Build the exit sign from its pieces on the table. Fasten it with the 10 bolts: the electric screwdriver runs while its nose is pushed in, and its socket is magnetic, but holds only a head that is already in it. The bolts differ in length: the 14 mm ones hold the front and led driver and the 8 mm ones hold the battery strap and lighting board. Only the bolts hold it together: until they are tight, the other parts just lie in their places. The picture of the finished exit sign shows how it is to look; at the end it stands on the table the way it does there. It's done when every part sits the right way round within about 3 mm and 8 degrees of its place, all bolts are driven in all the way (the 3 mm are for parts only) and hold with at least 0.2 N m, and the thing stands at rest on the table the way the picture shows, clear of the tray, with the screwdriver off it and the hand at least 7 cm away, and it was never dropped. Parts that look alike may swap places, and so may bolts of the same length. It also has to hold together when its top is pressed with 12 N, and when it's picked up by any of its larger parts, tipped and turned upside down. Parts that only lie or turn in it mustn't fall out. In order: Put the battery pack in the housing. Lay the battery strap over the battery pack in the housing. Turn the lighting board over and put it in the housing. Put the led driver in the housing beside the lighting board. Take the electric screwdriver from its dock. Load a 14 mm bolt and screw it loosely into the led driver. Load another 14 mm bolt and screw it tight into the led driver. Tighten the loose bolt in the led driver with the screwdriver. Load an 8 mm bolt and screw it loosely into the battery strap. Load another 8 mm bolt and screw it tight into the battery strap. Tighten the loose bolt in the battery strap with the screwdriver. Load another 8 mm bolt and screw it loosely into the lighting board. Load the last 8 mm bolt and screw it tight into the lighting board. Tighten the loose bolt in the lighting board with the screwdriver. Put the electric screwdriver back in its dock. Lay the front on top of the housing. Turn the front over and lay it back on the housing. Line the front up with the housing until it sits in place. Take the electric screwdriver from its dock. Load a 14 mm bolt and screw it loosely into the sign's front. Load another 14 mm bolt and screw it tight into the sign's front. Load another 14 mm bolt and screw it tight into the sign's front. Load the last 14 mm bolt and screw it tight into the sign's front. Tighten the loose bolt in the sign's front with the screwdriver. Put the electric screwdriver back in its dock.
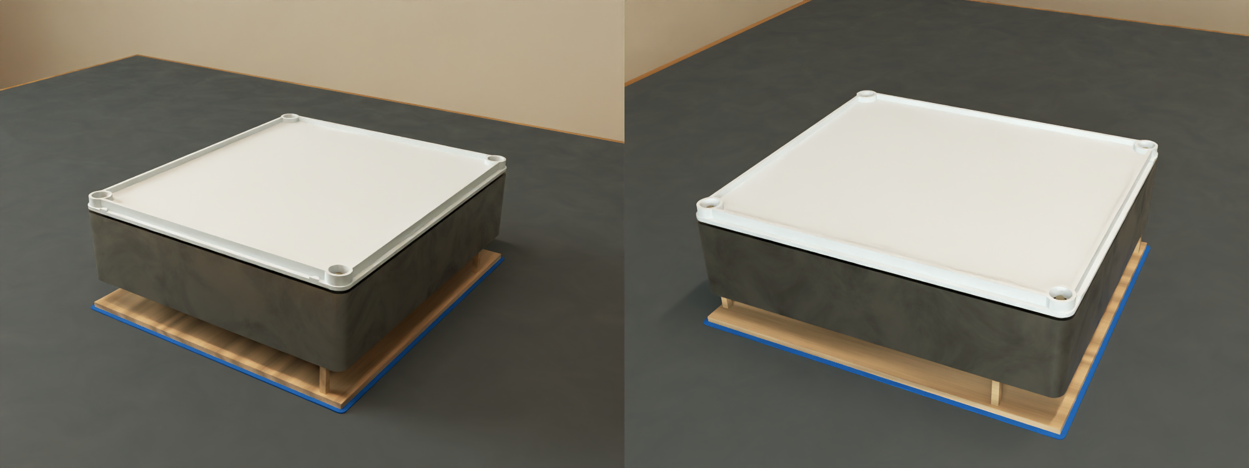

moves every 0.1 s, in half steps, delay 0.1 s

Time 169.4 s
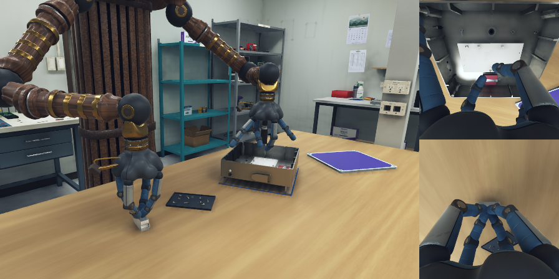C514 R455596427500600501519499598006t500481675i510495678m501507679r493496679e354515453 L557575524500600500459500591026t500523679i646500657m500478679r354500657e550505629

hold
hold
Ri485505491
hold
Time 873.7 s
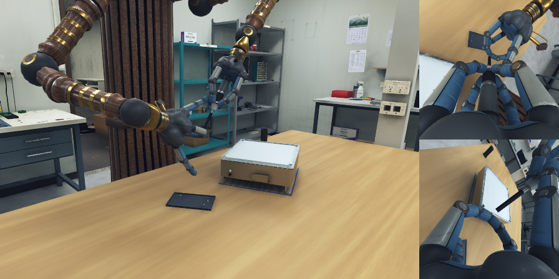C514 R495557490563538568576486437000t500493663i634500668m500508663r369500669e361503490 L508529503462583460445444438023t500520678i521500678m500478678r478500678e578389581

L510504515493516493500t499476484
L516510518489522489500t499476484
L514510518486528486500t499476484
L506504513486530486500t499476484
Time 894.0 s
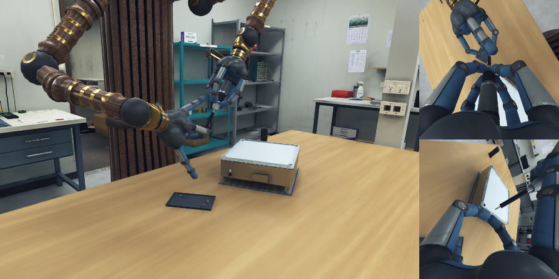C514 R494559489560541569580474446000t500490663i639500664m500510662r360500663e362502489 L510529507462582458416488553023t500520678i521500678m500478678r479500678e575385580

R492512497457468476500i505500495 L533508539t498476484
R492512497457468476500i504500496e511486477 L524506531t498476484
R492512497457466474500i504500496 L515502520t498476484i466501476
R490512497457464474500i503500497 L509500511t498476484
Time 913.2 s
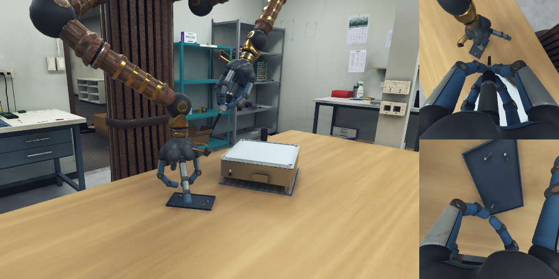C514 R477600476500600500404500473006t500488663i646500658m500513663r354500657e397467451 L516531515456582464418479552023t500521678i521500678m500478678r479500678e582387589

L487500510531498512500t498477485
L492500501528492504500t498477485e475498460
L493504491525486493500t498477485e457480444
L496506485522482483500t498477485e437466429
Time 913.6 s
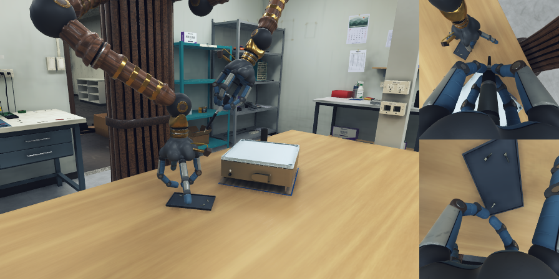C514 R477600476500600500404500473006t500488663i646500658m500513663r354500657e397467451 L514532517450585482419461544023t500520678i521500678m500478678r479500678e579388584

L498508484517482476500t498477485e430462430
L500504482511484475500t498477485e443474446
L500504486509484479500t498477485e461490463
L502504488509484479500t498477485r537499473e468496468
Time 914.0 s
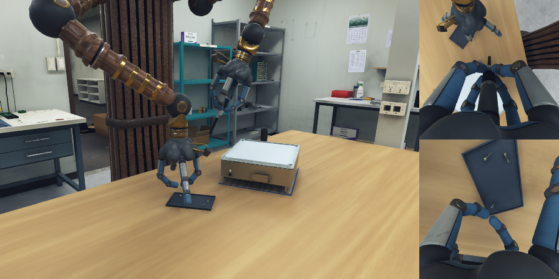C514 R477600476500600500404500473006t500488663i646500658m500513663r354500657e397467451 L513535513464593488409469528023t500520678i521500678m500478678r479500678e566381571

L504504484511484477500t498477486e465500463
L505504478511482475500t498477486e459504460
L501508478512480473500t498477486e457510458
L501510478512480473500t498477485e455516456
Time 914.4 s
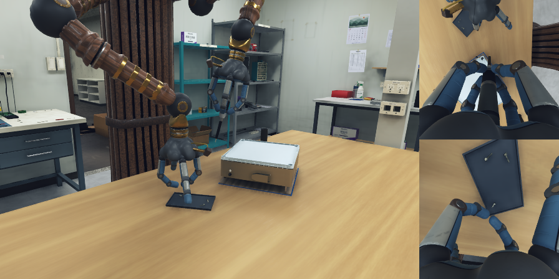C514 R477600476500600500404500473006t500488663i646500658m500513663r354500657e397467451 L515537509481598493403482514023t500520678i521500678m500478678r479500678e558380563

L502518484509482477500t498477485e463526459
L503528490506486483500t498477486e478538467
L503532496504492488500t498477486e497548477
L500532500t498477486e513552490
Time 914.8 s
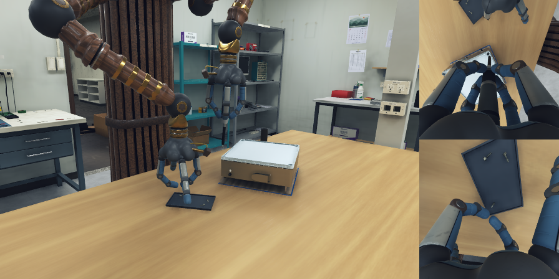C514 R477600476500600500404500473006t500488663i646500658m500513663r354500657e397467451 L516542505498600499400498500023t500520678i521500678m500478678r479500678e551385555

L499526504t498477486e519544496
L497516506500500500500t498477486
L497506504t498477486e510520501
Lt498477486
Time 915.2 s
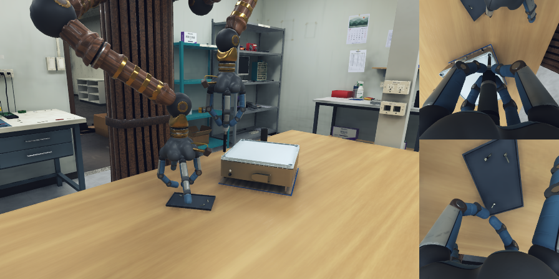C514 R477600476500600500404500473006t500488663i646500658m500513663r354500657e397467452 L516548504501600501400501499023t500520678i521500678m500478678r479500678e553392553

Lt498477486
Lt498477486
Lt498477486
Lt498477486
Lt498477486
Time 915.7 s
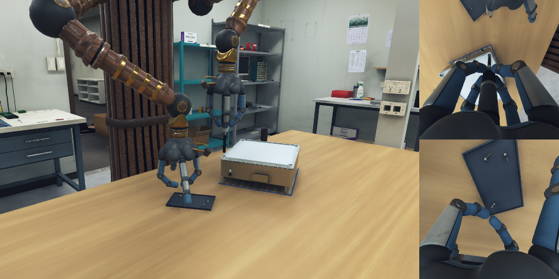C514 R477600476500600500404500473006t500488663i646500658m500513663r354500657e397467451 L516548504501600500400501499023t500520678i521500678m500478678r479500678e554393553

Lt498477486
Lt498477486
Lt498477486r537500473
Lt498477486
Lt498477486
Lt498477486
Lt498477486
Lt498477486
Lt498477486
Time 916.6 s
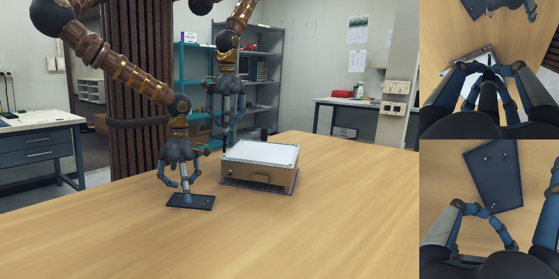C514 R477600476500600500404500473006t500488663i646500658m500513663r354500657e397467451 L516548504501600500400501499023t500520678i521500678m500478678r479500678e554393553

Lt498477486
Lt498477486
Lt498477486
Lt498477486
Lt498477486
Lt498477486
Lt498477486
Lt498477486
Lt498477486
Lt498477486
Lt498477486
Lt498477486
Lt498477486
Lt498477486
Lt498477486
Lt498477486
Lt498477486
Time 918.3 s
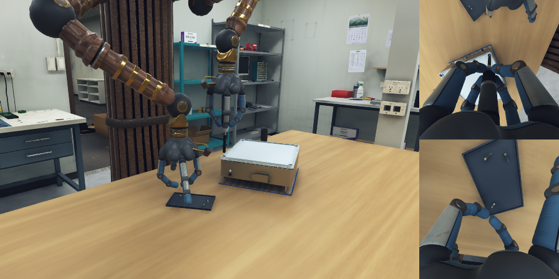C514 R477600476500600500404500473006t500488663i646500658m500513663r354500657e397467451 L516548504501600500400501499023t500520678i521500678m500478678r479500678e554393553

Lt498477486
Lt498477485
Lt498477485
Lt498477486m499533478
Lt498477486
Lt498477486
Lt498477486
Lt498477485
Lt498477485
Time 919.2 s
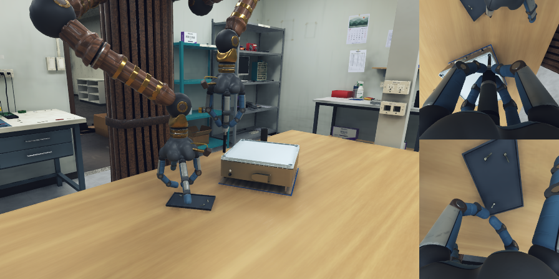C514 R477600476500600500404500473006t500488663i646500658m500513663r354500657e397467451 L516548504501600500400501499023t500520678i521500678m500478678r479500678e554393553

Lt498477485
Lt498477486
Lt498477486
Lt498477486
Lt498477485
Lt498477485
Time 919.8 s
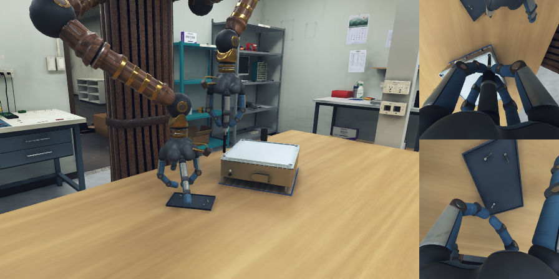C514 R477600476500600500404500473006t500488663i646500658m500513663r354500657e397467451 L516548504501600500400501499023t500520678i521500678m500478678r479500678e554393553

L499500504t498477485e508514503
L497502504498500498500t498477485e510520503
L496504503t498477485e510522501
L496504503498500498500t498477485e510522501
L497504504t498477486e514524504
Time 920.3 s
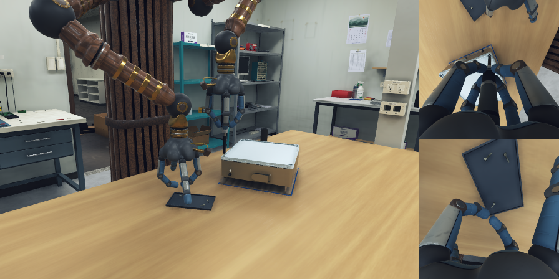C514 R477600476500600500404500473006t500488663i646500658m500513663r354500657e397467451 L516549504502600500400502499023t500520678i521500678m500478678r479500678e555396554

L497504506t498477485e515526506
L499504504t498477485i466502475e515526506
L499504504t498477485e517526506
L499502504t498477485e517526508
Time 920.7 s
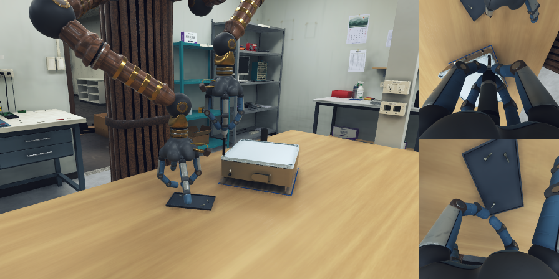C514 R477600476500600500404500473006t500488663i646500658m500513663r354500657e397467451 L516551504502600500400502499023t500520678i521500678m500478678r479500678e558400555

L499502506t498477486e515526508
L499502506t498477486i466502476r537499473e517524510
Lt498477486
Lt498477485
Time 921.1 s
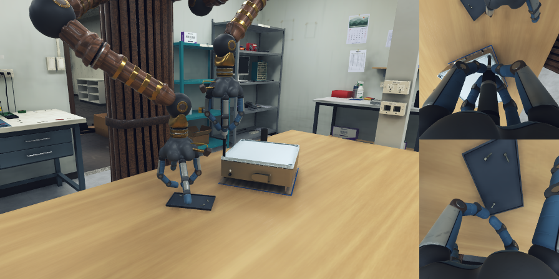C514 R477600476500600500404500473006t500488663i646500658m500513663r354500657e397467451 L516552505503600499400503498023t500520678i521500678m500478678r479500678e561404557

Lt498477485m500533477
Lt498477485
Lt498477485
Lt498477486
Lt498477486
Lt498477486
Lt498477485
Lt498477485
Lt498477485
Lt498477486
Lt498477486
Lt498477486
Lt498477485e508516503
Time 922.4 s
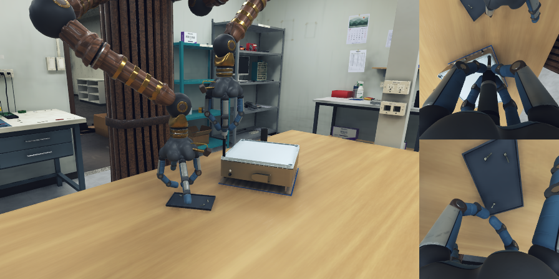C514 R477600476500600500404500473006t500488663i646500658m500513663r354500657e397467451 L516552505503600499400503499023t500520678i521500678m500478678r479500678e561404557

L499498504t498477485e513520508
L499496504t498477486e515522510
L499494504t498477486e517522512
L501494504t498477485e515520510
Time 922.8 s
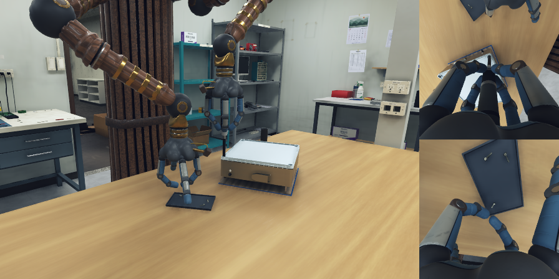C514 R477600476500600500404500473006t500488663i646500658m500513663r354500657e397467451 L516552505503600499400503498023t500520678i521500678m500478678r479500678e563406559

Lt498477485e515522510
L499500504t498477485e513526510
Lt498477485e511528509
Re508496499 L499500504t498477485e511524508
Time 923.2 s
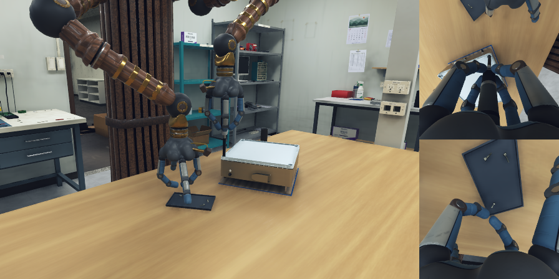C514 R477600476500600500404500473006t500488663i646500658m500513663r354500657e397467451 L516552505502600499400502499023t500520678i521500678m500478678r479500678e567410561

Lt498477486i466501476
Lt498477486r536500473
Lt498477486
Lt498477485m499533477
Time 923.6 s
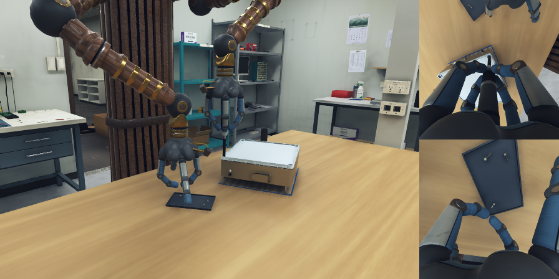C514 R477600476500600500404500473006t500488663i646500658m500513663r354500657e397466451 L516552505502600499400502499023t500520678i521500678m500478678r479500678e568412562

Lt498477485
Lt498477486
Lt498477486
Lt498477486
Lt498477486
Lt498477486
Lt498477485
Lt498477485
Lt498477486
Lt498477486
L497500504t498477486e504518503
Lt498477486e509526507
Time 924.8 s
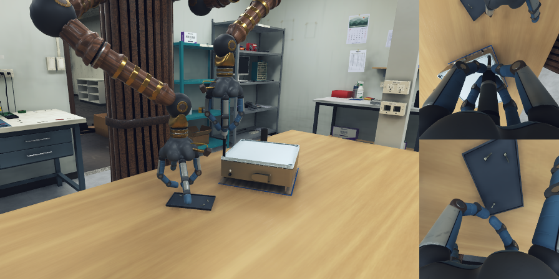C514 R477600476500600500404500473006t500488663i646500658m500513663r354500657e397466451 L516552505502600499400502499023t500520678i521500678m500478678r479500678e568412562

Lt498477486e509528507
L500500502t498477485e509526507
Re504502499 L502498500t498477485
Lt498477485
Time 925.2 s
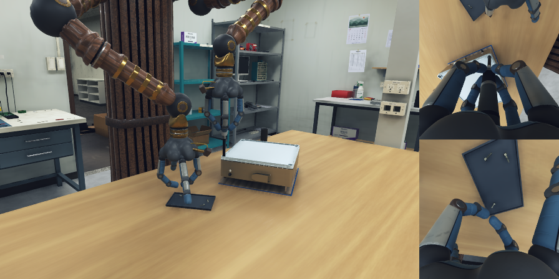C514 R477600476500600500404500473006t500488663i646500658m500513663r354500657e397466452 L515552505503600499400503499023t500520678i521500678m500478678r479500678e570416564

L501498504t498477486
L503496504t498477486
L501498506t498477486
L499500508t498477486
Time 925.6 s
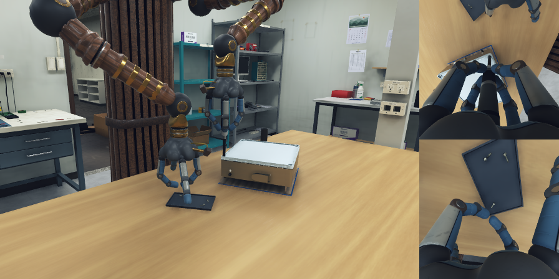C514 R477600476500600500404500473006t500488663i646500658m500513663r354500657e397466451 L516552505502600500400502499023t500520678i521500678m500478678r479500678e571417565

L497500506t498477486
L495500505t498477486
L496500503t498477486
L496500501t498477486
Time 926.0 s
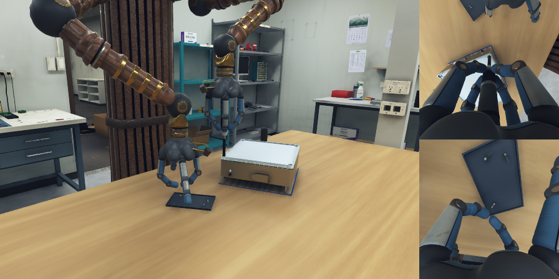C514 R477600476500600500404500473006t500488663i646500658m500513663r354500657e397466451 L516552505502600499400502498023t500520678i521500678m500478678r479500678e571417565

L498500500t498477486
L500500500t498477486
L502500502t498477486
L501500504t498477486
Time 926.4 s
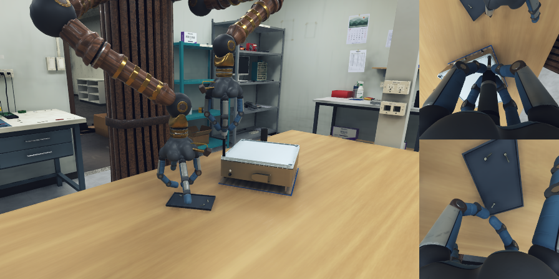C514 R477600476500600500404500473006t500488663i646500658m500513663r354500657e397466451 L515552505503600499400503499023t500520678i521500678m500478678r479500678e571417565

Lt498477486
L497498506t498477486
Lt498477486
Lt498477486
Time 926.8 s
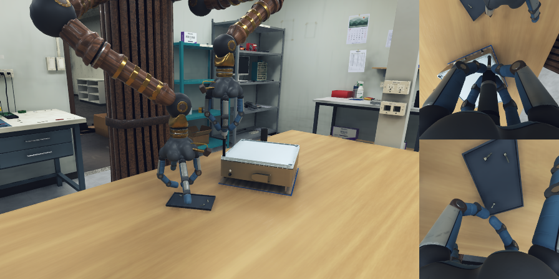C514 R477600476500600500404500473006t500488663i646500658m500513663r354500657e397466451 L515552505503600499400503499023t500520678i521500678m500478678r479500678e571417565

Lt498477486
Lt498477486
Lt498477486
Lt498477486r536499474
Lt498477486
Lt498477486
Lt498477485i465502475
Lt498477485
Lt498477486
Lt498477486
Lt498477486
Lt498477486
L499500504t498477486
L501502504t498477486
L501506504t498477486
L501510504t498477486
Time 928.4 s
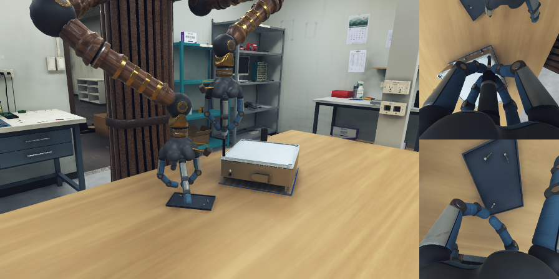C514 R477600476500600500404500473006t500488663i646500658m500513663r354500657e397466451 L515552505503600499400503499023t500520678i521500678m500478678r479500678e571417565

L501512506t498477486
L501512506t498477486
L499512506t498477486
L499512506t498477486
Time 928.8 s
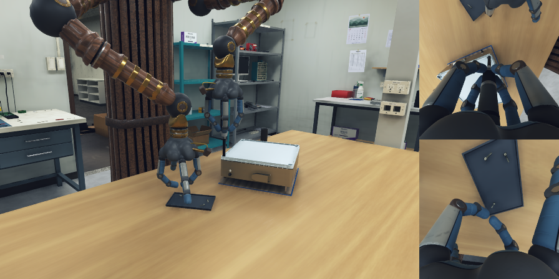C514 R477600476500600500404500473006t500488663i646500658m500513663r354500657e397466451 L516553505503600499400503499023t500520678i521500678m500478678r479500678e571418565

Lt498477486
L501514504t498478486r536500474
Lt498477486
Lt500477485i465500476m500534476r535500476
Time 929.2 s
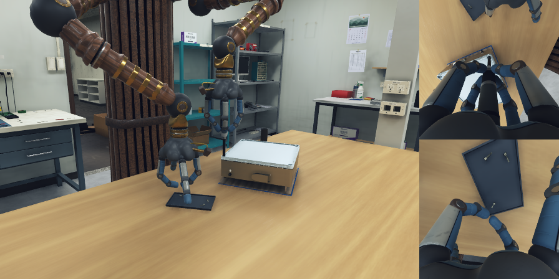C514 R477600476500600500404500473006t500488663i646500658m500513663r354500657e397467451 L515553505503600499400503499023t500520678i521500678m500478678r479500678e571418565

hold
hold
L501510504
L501504504i465500475
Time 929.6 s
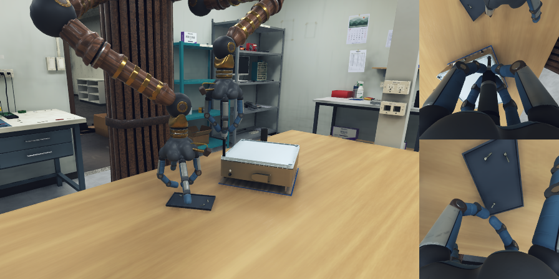C514 R477600476500600500404500473006t500488663i646500658m500513663r354500657e397467451 L515553505503600499400503499022t500520677i521500678m500478678r479500678e571418565

L501498504
L501490504
L501482504
L501478504
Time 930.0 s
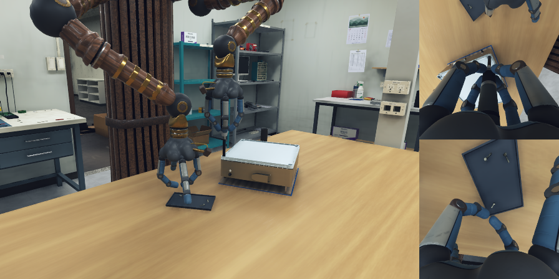C514 R477600476500600500404500473006t500488663i646500658m500513663r354500657e397467451 L516552505502600499400502499023t500520678i521500678m500478678r479500678e571417565

L499474504
L497480504
hold
hold
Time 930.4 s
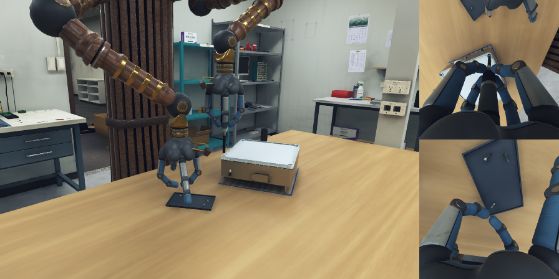C514 R477600476500600500404500473006t500488663i646500658m500513663r354500657e397466451 L515548505502600499400502499023t500520678i521500678m500478678r479500678e571415566

hold
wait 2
L499496504
hold
Lr535499475
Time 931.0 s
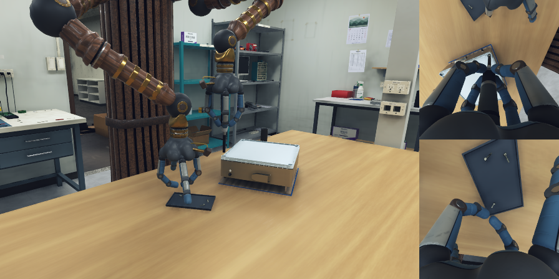C514 R477600476500600500404500473006t500488663i646500658m500513663r354500657e397466451 L516548505502600500400502499023t500520678i521500678m500478678r479500678e571415566

Li465501475
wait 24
Lm501534476
hold
hold
hold
hold
hold
hold
hold
hold
hold
hold
hold
hold
hold
hold
hold
hold
hold
hold
hold
hold
hold
Lr535500475
hold
hold
hold
hold
hold
hold
hold
hold
hold
hold
hold
Lm500534476
hold
hold
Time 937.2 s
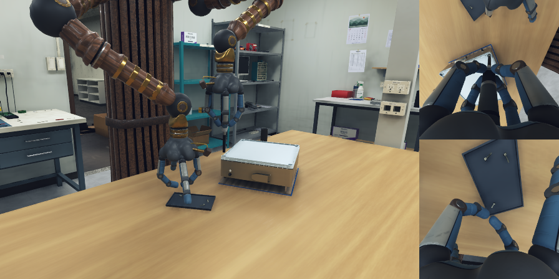C514 R477600476500600500404500473006t500488663i646500658m500513663r354500657e397466451 L516548505502600500400502499023t500520678i521500678m500478678r479500678e571415566

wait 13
R500500502
R500504498 Lr535499475
R503512494e516502500
R503518490500502500500e524500499
R503522490
